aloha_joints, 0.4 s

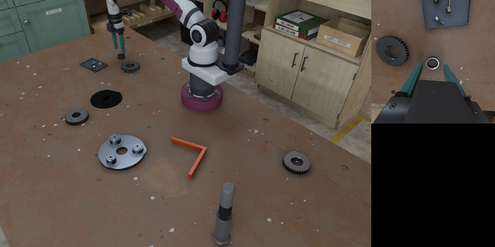R joints 83 59 64 -18 67 -101, 62 -520 50, 0 0 -100, 0 -100 0, 54. Camera 737 746 758, -50 -57 -65, -75 66 0
[1.451, 1.028, 1.115, -0.322, 1.170, -1.771, 0.67]

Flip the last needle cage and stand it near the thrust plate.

[1.500, 1.029, 1.127, -0.195, 1.154, -1.883, 0.67]
